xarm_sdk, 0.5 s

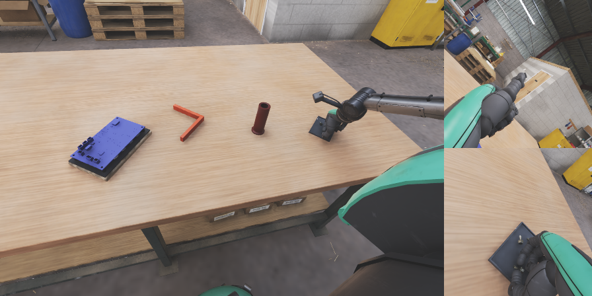R 403 -658 3, -7 9 -99, 60 -79 -11, 2, tips 18 34 107, 18 60 108, 6 43 74, -10 41 66, -21 39 60. L 559 193 329, 9 -99 11, -99 -11 -12, 0, tips 67 -95 80, 21 -44 79, 5 -40 76, -11 -38 74, -29 -46 76. Base. Head -29 42. Camera 133 -41 518, 55 -36 -75, -48 -87 7
right.set_servo_cartesian([403.3, -658.1, 3.4, -173.7, 0.0, 37.1])
right.set_gripper_position(16)
right.move_thumb(17.8, 34.5, 106.6)
right.move_index(18.3, 59.6, 107.8)
right.move_middle(6.4, 43.0, 73.7)
right.move_ring(-10.3, 40.7, 66.2)
right.move_little(-21.5, 39.4, 59.8)
left.set_servo_cartesian([559.2, 193.0, 329.3, -47.4, -80.2, 143.1])
left.set_gripper_position(0)
left.move_thumb(66.6, -94.8, 79.5)
left.move_index(21.4, -43.5, 79.4)
left.move_middle(4.9, -39.6, 76.2)
left.move_ring(-11.4, -38.3, 74.0)
left.move_little(-28.8, -46.1, 75.8)
base.move(0.0, 0.0, 0.0)
head.move(-29.2, 41.9)

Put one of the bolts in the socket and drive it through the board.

right.set_servo_cartesian([403.2, -657.9, -2.1, -173.8, -0.1, 37.0])
right.set_gripper_position(0)
right.move_thumb(17.9, 38.9, 104.6)
right.move_index(18.8, 55.6, 106.3)
right.move_middle(6.4, 43.1, 73.5)
right.move_ring(-10.3, 40.7, 64.2)
right.move_little(-21.5, 39.4, 57.8)
left.set_servo_cartesian([558.8, 192.9, 329.9, -48.8, -80.4, 144.5])
left.set_gripper_position(2)
left.move_thumb(64.8, -95.2, 79.9)
left.move_index(21.5, -44.0, 76.4)
left.move_middle(4.9, -40.3, 71.6)
left.move_ring(-11.4, -38.7, 70.2)
left.move_little(-28.9, -45.9, 74.7)
